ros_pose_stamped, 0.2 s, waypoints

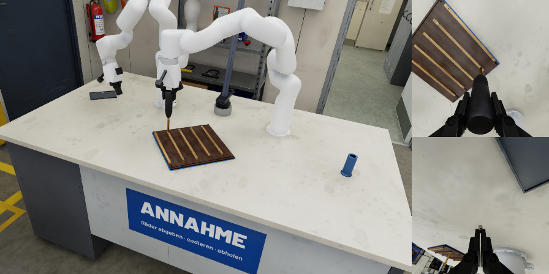R 178 -565 78, 16 40 -90, -98 -4 -19, 2. L 363 -160 217, 2 1 -100, -1 -100 -1, 35. Camera 1533 415 805, -81 -26 -52, -35 93 7
right_pose: {position: {x: 0.1778, y: -0.5654, z: 0.0785}, orientation: {x: -0.716, y: 0.662, z: 0.078, w: 0.206}}
right_gripper: {position: 0.0017}
left_pose: {position: {x: 0.3627, y: -0.1602, z: 0.2168}, orientation: {x: -1.000, y: 0.003, z: -0.008, w: 0.003}}
left_gripper: {position: 0.0348}

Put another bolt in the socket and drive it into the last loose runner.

right_pose: {position: {x: 0.2013, y: -0.5311, z: 0.0791}, orientation: {x: -0.805, y: 0.537, z: 0.070, w: 0.243}}
right_gripper: {position: 0.0000}
left_pose: {position: {x: 0.3623, y: -0.1590, z: 0.2120}, orientation: {x: -1.000, y: 0.003, z: -0.006, w: 0.007}}
left_gripper: {position: 0.0000}
